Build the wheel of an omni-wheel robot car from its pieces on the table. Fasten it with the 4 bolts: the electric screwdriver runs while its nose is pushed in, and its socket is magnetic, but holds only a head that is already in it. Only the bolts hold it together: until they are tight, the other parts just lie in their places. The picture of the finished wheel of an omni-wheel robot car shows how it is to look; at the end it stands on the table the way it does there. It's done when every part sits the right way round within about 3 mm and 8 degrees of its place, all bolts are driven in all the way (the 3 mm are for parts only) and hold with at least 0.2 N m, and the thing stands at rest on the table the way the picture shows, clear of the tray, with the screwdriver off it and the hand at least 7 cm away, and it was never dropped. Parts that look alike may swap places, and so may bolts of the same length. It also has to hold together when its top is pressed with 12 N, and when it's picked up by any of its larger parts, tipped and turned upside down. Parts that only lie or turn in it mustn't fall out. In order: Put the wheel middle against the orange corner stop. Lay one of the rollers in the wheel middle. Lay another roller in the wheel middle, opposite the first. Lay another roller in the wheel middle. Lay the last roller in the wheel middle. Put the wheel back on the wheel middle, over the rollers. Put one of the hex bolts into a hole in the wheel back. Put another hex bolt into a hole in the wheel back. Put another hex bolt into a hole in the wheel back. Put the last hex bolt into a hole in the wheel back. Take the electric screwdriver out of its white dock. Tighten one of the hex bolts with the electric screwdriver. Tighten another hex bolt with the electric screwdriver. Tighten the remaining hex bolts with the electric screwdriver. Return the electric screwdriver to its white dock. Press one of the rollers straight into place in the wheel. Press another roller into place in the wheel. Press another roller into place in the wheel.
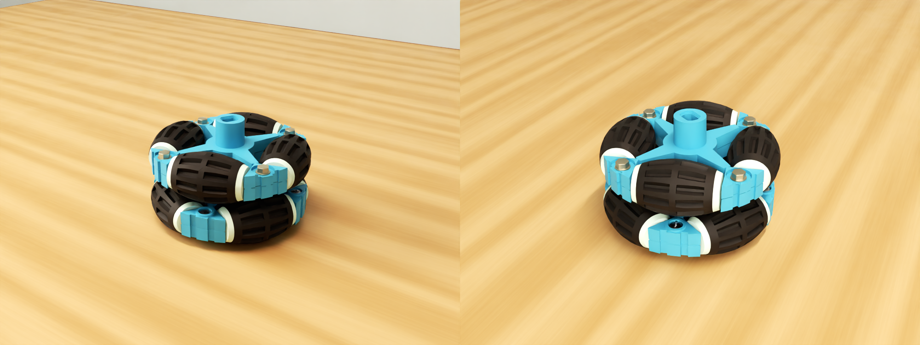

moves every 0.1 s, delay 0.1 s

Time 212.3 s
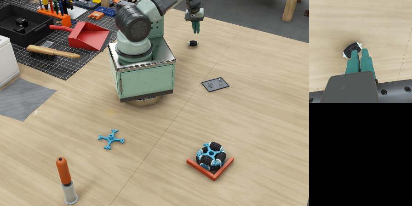C541 R560752681522598503592480466007e552645615

R509508505510526487500e505520504
R509508505512525487500e505522504
R510509505513524487500e505525504
R510509506513523487500e506530504
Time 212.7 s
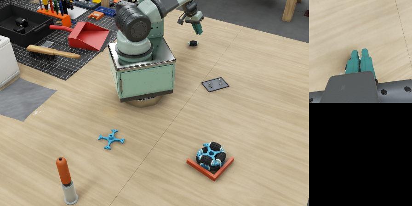C541 R564754683539592504572472436007e554653616

R510510506515523487500e505534504
R511511506516523487500e504534504
R510512505517521488500e502535504
R508513505517519489500e502538502
